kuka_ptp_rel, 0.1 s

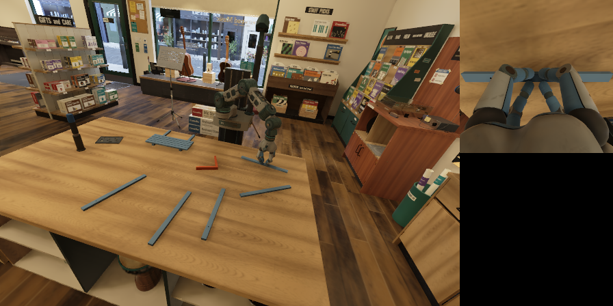R joints 3 -55 50 77 0 53 -162, 515 370 44, 0 0 -100, -82 -57 0, 21, tips 0 -19 158, 19 0 158, 0 21 158, -20 0 158. Torso joints 559. Base. Camera 1578 340 695, -84 -16 -51, -24 96 10

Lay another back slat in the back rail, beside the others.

PTP_REL {A1 1.24, A2 -0.53, A3 -1.83, A4 1.62, A5 -0.02, A6 0.15, A7 1.69}
GRIP(6.2)
